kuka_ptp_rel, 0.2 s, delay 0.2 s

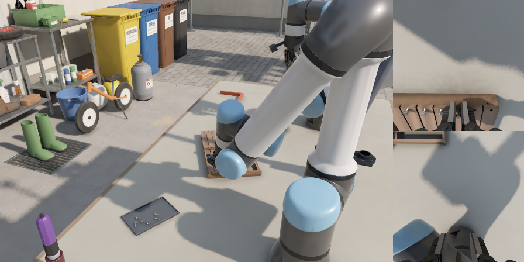R joints -18 -56 131 75 90 -45, 220 -331 1023, -1 0 -100, 45 -89 0, 30. L joints 13 -2 151 162 73 -49, 346 144 811, 14 -34 -93, 90 44 -2, 6. Camera 72 1046 1454, 34 -82 -47, -93 -38 -2

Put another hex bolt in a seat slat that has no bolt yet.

L: PTP_REL {A1 0.01, A2 0.09, A3 0.00, A4 0.09, A5 0.00, A6 0.01}
L: GRIP(5.1)
